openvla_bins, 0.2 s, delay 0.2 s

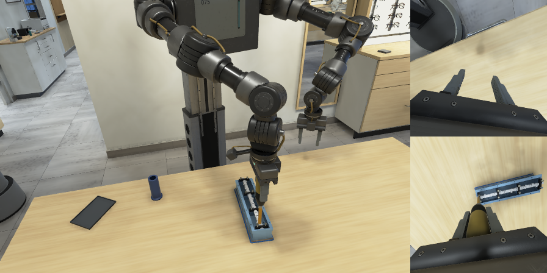R 164 162 768, 7 86 51, -11 -50 86, 35. L 449 22 1146, 7 86 50, 92 14 -37, 60. Base. Camera 744, -7 -86 -51

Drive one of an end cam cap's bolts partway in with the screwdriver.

127 130 129 128 128 128 57 128 128 128 128 128 128 140 128 128 128
